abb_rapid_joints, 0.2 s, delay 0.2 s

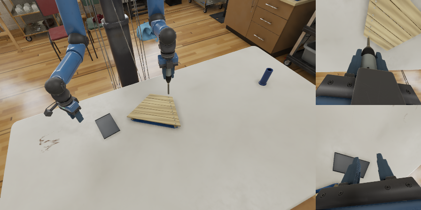R joints 25 5 87 0 -92 -155, 434 -380 121, 0 0 -100, -76 -65 0, 40. L joints -13 1 108 0 -107 0, 430 138 205, 2 0 -100, -22 -98 0, 33. Torso joints 821. Base. Camera 1102 -160 832, -61 20 -76, 38 92 -6
T_ROB_R: MoveAbsJ [24.9,5.4,87.1,-0.1,-92.4,-155.1], vmax, fine, tool0;
T_ROB_R: g_MoveTo 40.2;
T_ROB_L: MoveAbsJ [-12.6,0.6,107.9,-0.3,-107.5,0.0], vmax, fine, tool0;
T_ROB_L: g_MoveTo 32.7;
Set_torso [821.2];
Set_base [0.0,0.0,0.0];

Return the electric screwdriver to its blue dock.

T_ROB_R: MoveAbsJ [24.4,5.3,87.3,-0.3,-92.5,-154.6], vmax, fine, tool0;
T_ROB_L: MoveAbsJ [-12.0,0.7,107.8,-0.1,-107.6,-0.6], vmax, fine, tool0;
T_ROB_L: g_MoveTo 0.0;
Set_base [1.8,6.0,0.0];
